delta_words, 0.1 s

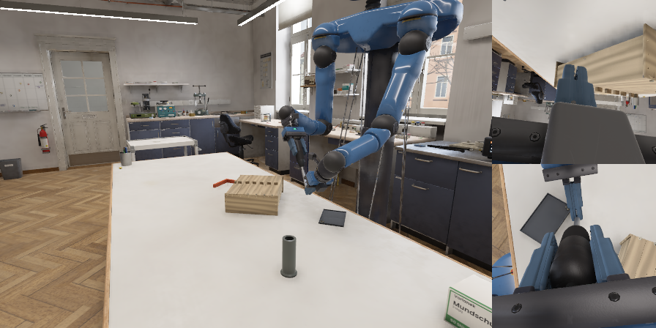R 228 241 1237, 17 70 -69, -95 -8 -31, 36. L 250 385 1134, -24 70 67, -96 -6 -28, 2. Base. Camera 501, 0 23 97, 100 2 0

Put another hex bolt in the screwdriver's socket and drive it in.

R up 1 away 1 tipnear 1 ccw 7 tipleft 5 close 9 L right 0 tipaway 0 close 1
